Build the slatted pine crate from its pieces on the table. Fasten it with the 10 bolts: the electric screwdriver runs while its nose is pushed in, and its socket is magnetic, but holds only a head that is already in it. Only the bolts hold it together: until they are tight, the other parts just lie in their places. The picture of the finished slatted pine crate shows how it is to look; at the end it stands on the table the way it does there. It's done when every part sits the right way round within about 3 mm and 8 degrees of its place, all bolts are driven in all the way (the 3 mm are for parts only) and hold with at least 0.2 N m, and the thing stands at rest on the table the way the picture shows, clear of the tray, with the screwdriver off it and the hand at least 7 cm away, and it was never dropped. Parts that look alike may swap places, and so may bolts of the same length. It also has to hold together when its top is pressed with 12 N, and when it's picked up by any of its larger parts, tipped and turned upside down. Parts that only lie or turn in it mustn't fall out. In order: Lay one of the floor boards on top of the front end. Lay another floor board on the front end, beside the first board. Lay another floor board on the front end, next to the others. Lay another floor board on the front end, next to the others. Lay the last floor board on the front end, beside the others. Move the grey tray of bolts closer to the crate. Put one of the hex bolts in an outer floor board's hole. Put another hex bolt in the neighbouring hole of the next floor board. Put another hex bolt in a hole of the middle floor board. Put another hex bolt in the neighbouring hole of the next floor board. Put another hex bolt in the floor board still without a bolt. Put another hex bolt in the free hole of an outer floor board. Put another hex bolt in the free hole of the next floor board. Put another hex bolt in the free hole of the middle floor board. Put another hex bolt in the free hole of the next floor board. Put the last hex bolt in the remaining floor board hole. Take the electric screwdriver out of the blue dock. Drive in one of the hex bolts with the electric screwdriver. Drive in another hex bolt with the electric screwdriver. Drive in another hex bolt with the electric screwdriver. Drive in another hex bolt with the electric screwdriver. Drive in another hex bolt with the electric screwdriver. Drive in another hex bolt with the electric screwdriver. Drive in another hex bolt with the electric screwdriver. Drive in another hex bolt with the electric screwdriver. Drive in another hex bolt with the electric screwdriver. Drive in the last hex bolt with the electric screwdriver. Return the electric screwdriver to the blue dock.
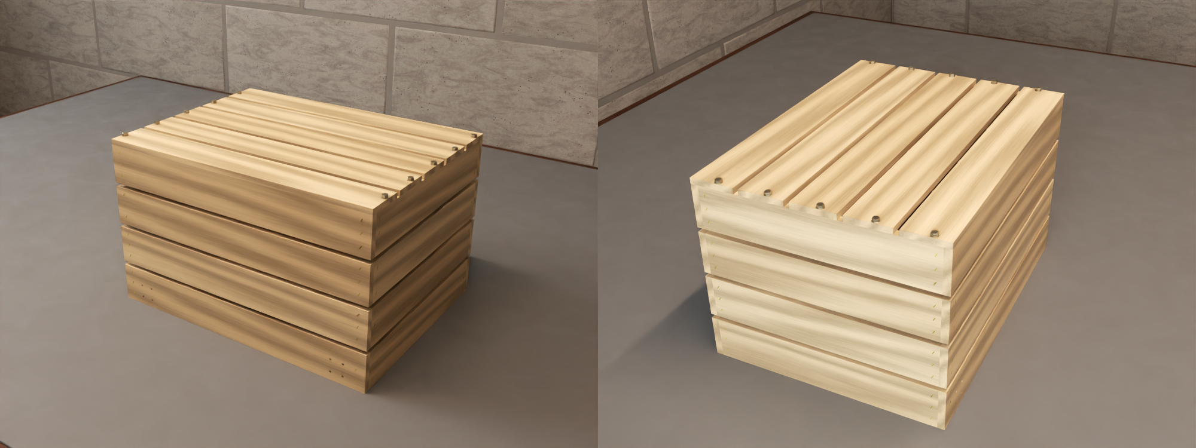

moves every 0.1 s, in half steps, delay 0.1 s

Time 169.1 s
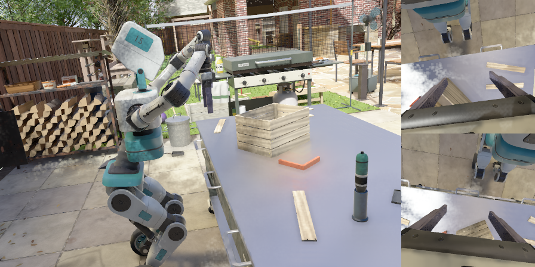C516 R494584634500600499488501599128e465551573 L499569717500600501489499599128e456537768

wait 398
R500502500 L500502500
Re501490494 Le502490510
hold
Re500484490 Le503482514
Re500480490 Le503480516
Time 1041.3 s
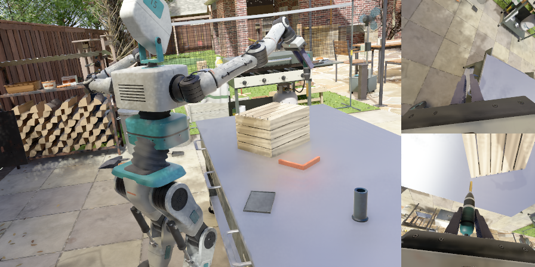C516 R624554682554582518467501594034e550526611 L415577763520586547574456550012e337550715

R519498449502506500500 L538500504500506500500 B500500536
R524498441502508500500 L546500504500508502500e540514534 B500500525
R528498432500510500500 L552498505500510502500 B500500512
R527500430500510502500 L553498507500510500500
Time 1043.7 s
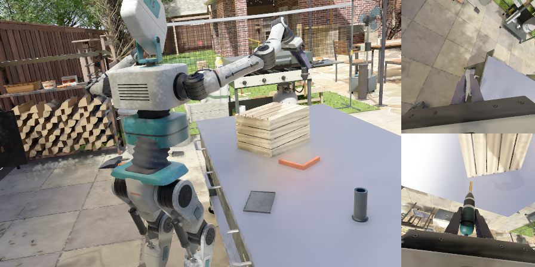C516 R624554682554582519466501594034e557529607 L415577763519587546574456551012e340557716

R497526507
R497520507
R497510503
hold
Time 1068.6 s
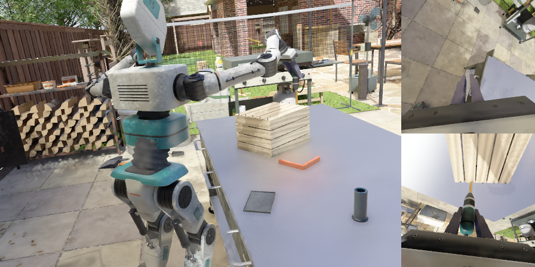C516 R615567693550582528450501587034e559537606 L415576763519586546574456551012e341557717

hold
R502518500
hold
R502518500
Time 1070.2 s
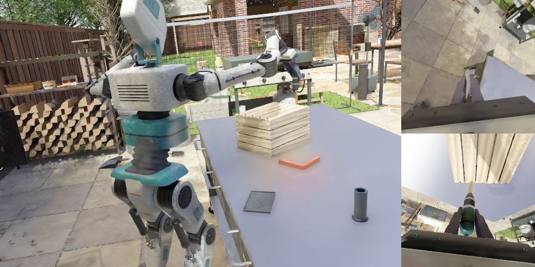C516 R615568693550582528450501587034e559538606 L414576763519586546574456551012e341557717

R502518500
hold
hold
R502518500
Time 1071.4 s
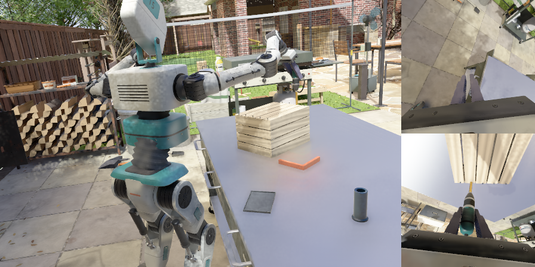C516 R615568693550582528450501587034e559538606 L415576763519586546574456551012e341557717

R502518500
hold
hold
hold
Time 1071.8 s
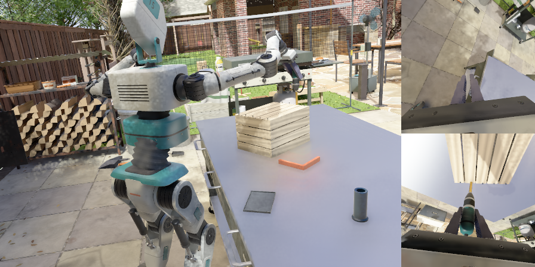C516 R615568693550582528450501587034e559538606 L414576763519586546574456551012e341557717

hold
hold
hold
hold
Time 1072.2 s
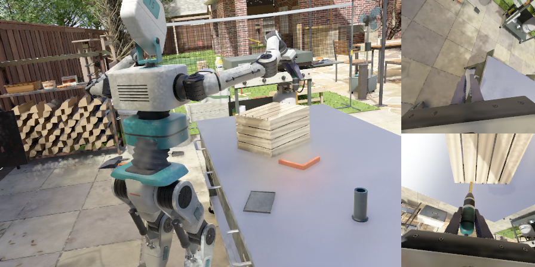C516 R615568693550582528450501587034e559538606 L414576763519586546574456551012e341557717

hold
hold
hold
hold
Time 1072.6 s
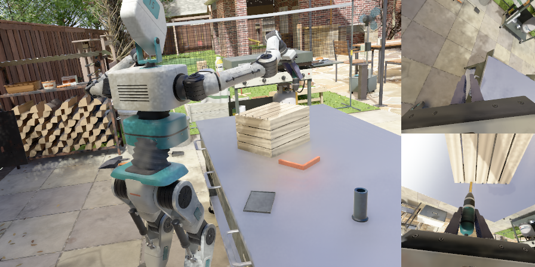C516 R615568693550582528450501587034e559538606 L414576763519586546574456551012e341557717

hold
hold
hold
hold
hold
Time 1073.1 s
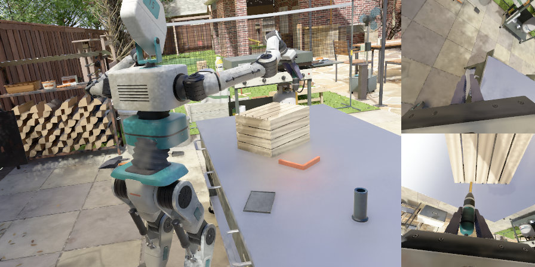C516 R615568693550582528450501587034e559538606 L414576763519586546574456551012e341557717

hold
R502512500
R502502500
R502492500
R500486498
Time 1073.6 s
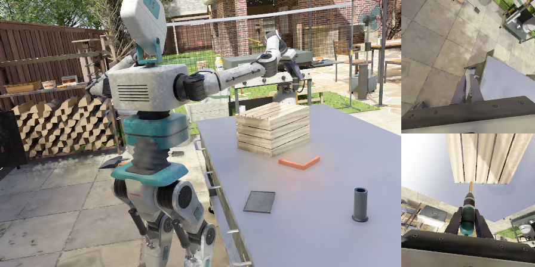C516 R615567693550582528450501587034e559537606 L415576763519587546574456551012e341557717

R495476505
R489464513
R479472527
R476490538
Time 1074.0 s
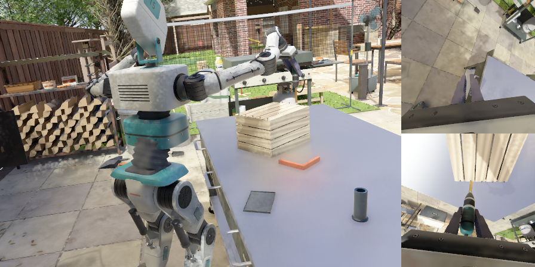C516 R613562695549583527450501587034e557534611 L415576763519587546574456551012e341557717

R476498538
R480498529
R487498517
hold
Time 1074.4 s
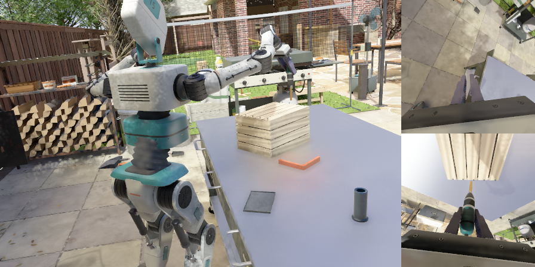C516 R609562702550583527451501587034e555533616 L415576763519587546574456551012e341557717

hold
hold
hold
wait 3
R500496498500502502500
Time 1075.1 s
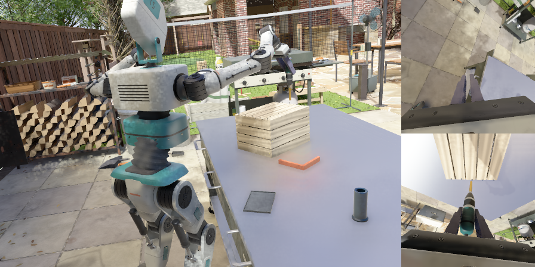C516 R609562703550583527451501587034e555533617 L415576763519587546574456551012e341557717

hold
hold
R498498500
hold
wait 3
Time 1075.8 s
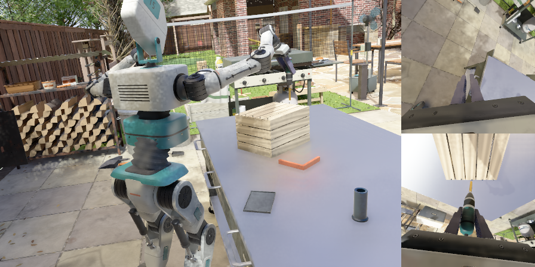C516 R609562702549583527451501587034e555533617 L415577763519587546574456551012e341557717

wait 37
R494504499502498498500
R489508498
R493510497
R498508498
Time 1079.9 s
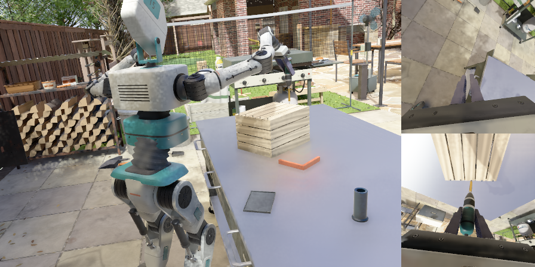C516 R607563702550582528451500587034e556534615 L415576763519587546574456551012e341557717

R498508500
R498506500500500498500
R500504500
R500504498
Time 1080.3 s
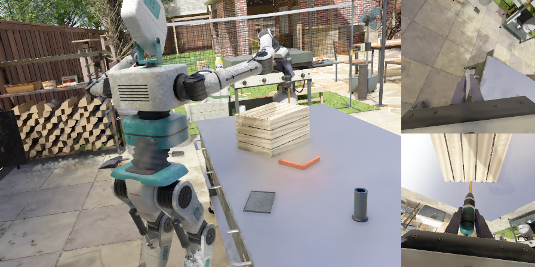C516 R607566702550582528451501587034e556535615 L415577763519587546574456551012e341557717

R498506500
R500508500
R500510500
R500512500
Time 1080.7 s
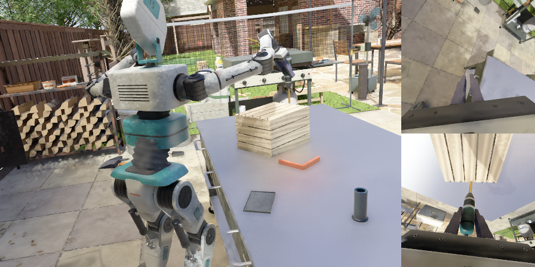C516 R607566702551582528451501587034e556536614 L415576763519587546574456551012e341557717

hold
R502512502
hold
R500514502
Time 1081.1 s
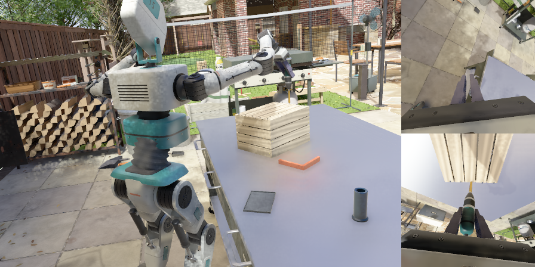C516 R607566702551582528451501587034e556536614 L415576763519587546574456551012e341557717

hold
hold
R502514500
hold
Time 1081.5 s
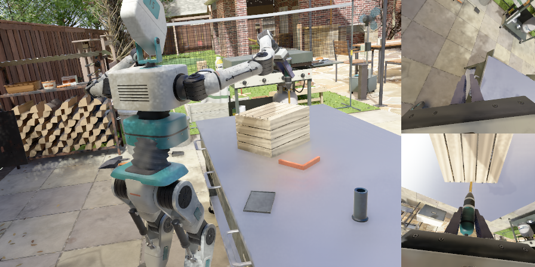C516 R607567702551581528450501587034e557536614 L415576763519587546574456551012e341557717

R502514500
R502514500
hold
R502514500
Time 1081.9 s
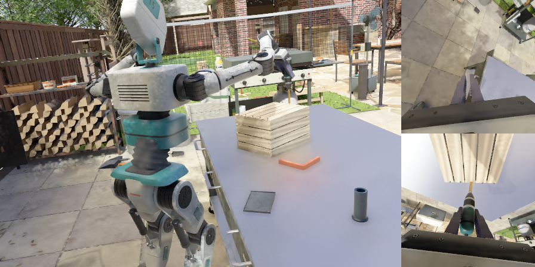C516 R607567702551581528450501587034e557536614 L415576763519586546574456551012e341557717

hold
R502516500
hold
hold
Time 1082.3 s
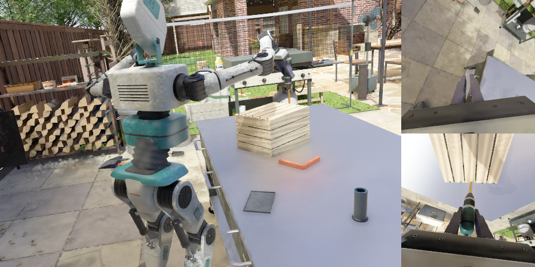C516 R607567702551581528450501587034e557537613 L415576763519586546574456551012e341557717

hold
hold
R502516500
hold
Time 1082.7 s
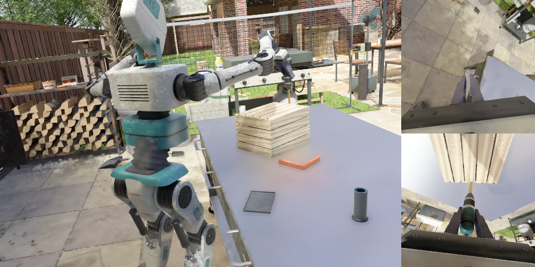C516 R607567702551581528450501587034e557537613 L415576763519586546574456551012e341557717

hold
hold
hold
hold
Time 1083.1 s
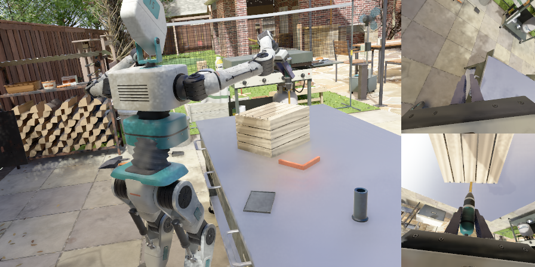C516 R607567702551581528450501587034e557537613 L415576763519586546574456551012e341557717

R502516500
hold
hold
hold
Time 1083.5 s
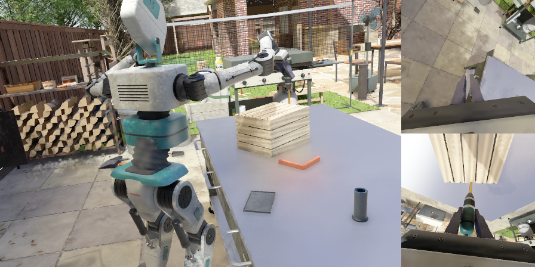C516 R607568702551581528450501587034e557537613 L415576763519586546574456551012e341557717

R502516500
hold
hold
hold
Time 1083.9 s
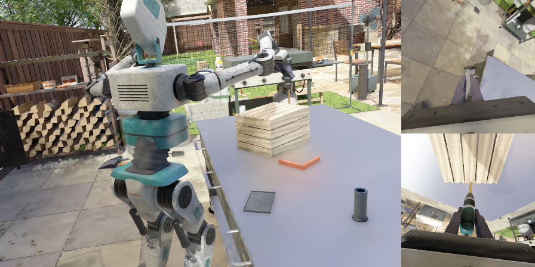C516 R607568702551581528450501587034e557537613 L415576763519586546574456551012e341557717

R502516500
hold
hold
R502516500
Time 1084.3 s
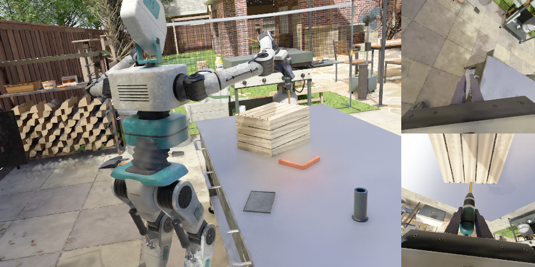C516 R607568702551581528450501587034e557537613 L415576763519586546574456551012e341557717

hold
hold
R502516500
hold
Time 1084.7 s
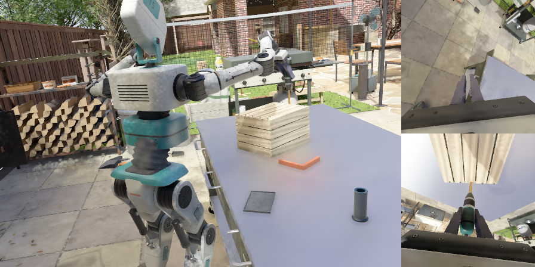C516 R607568702551581528450501587034e557537613 L415576763519586546574456551012e341557717

R502518500498500502500
hold
hold
hold
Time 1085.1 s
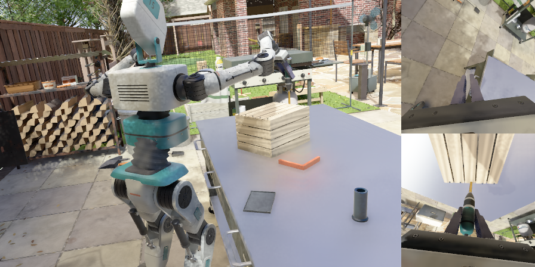C516 R607568702551581528450501587034e557537613 L415576763519586546574456551012e341557717

hold
hold
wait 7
R502514500
R500506500
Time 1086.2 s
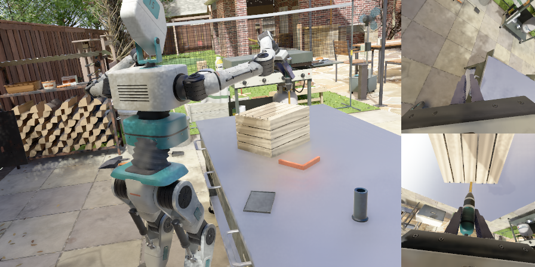C516 R607568702551581528450501587034e557537613 L414576763519586546574456551012e341557717

R500496500
R500488500
R498480502
R494466510500496500500
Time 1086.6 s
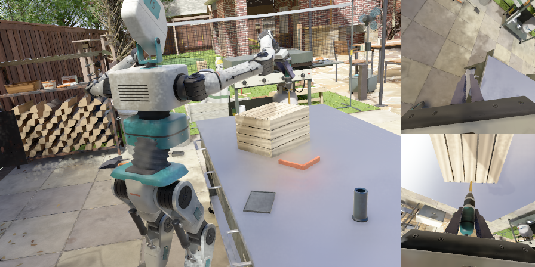C516 R608566702550582528450501587034e556535614 L415577763519587546574457551012e341557717

R484464520500490500500
R477482534500482500500
R473494543500478498500
R476498538500482498500
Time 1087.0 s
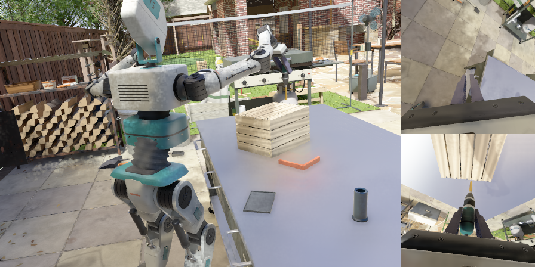C516 R603561709546582533440501580034e554533618 L415576763519587546574456551012e341557717

R481496525500488500500
R490498512
hold
hold
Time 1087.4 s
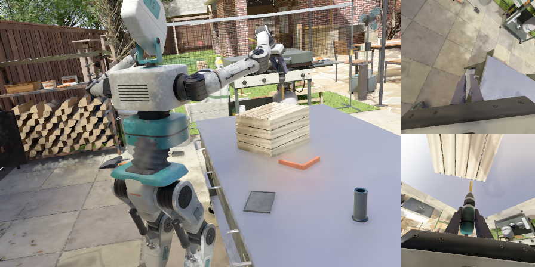C516 R601561713544582536436501577034e553533620 L415576763519587546574456551012e341557717

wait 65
R498500498
R493504495
R492508493
R497510495502500502500
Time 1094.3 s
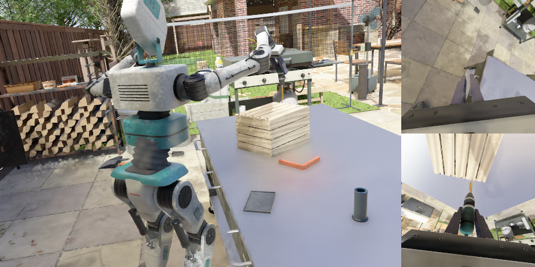C516 R600562712544582536436501577034e554534620 L415577763519587546574456551012e341557717

R498510498
R498510500500500500500
R498510500
R500510500
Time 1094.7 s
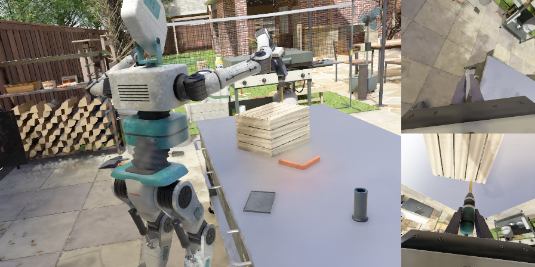C516 R600565712544582536436501577034e555535618 L415577763519587546574456551012e341557717

R500510498
R500508500
R500512500
R500512500
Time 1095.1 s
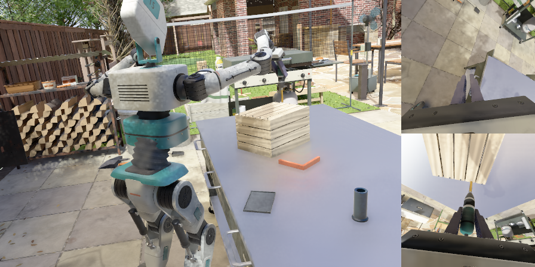C516 R600566712545582536436501577034e555536617 L415576763519587546574456551012e341557717

R500512500
R500514500
hold
R500514502
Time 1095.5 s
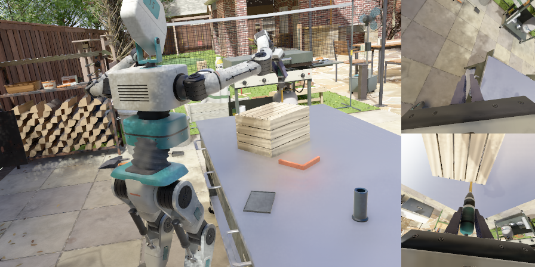C516 R599566712545582537436501577034e555536617 L415576763519587546574456551012e341557717

hold
R500514500
R500514500
R500516500
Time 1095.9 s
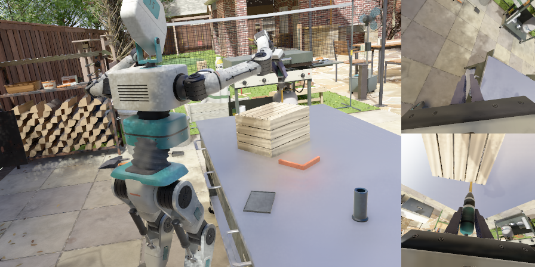C516 R599567712545582537436501577034e555536617 L415576763519587546574456551012e341557716

hold
hold
hold
R502516500
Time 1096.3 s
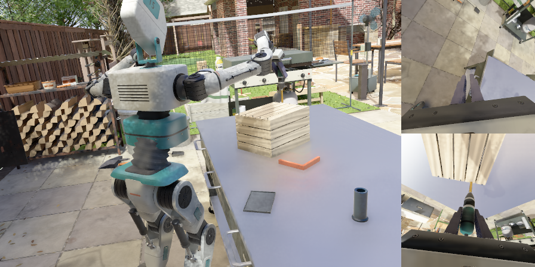C516 R599567712545581537436501577034e556537617 L415576763519586546574456551012e341557717

hold
hold
hold
R500516502
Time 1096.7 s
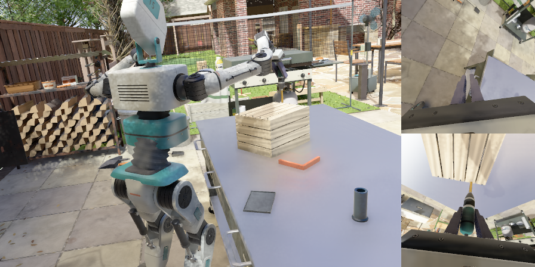C516 R599567712545581537436501577034e556537617 L415576763519586546574456551012e341557717

hold
hold
R502516500
hold
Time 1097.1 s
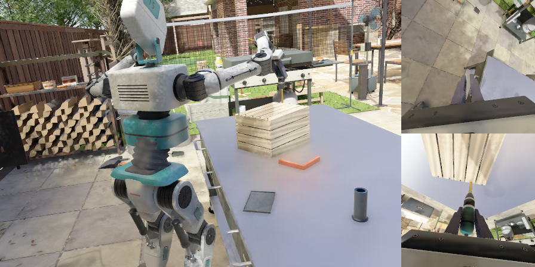C516 R599567712545582537436501577034e555537617 L415576763519586546574456551012e341557717

hold
R500516500
hold
hold
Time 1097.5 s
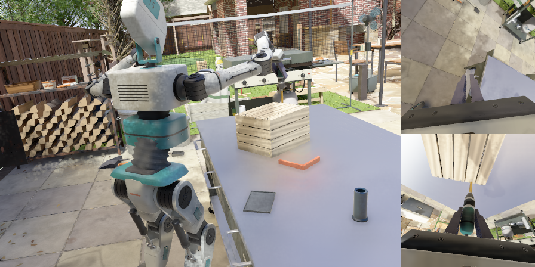C516 R599567712545581537436501577034e556537617 L415576763519586546574456551012e341557717

R502518502
hold
hold
R500516500
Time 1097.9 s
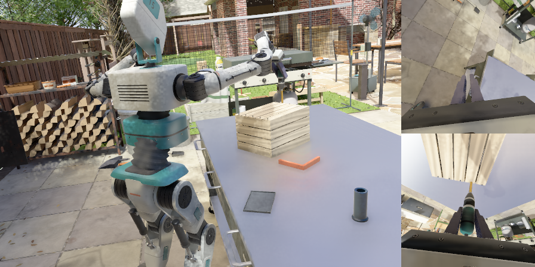C516 R599568712545582537436501577034e556537617 L415576763519586546574456551012e341557717

hold
hold
R502516500
hold
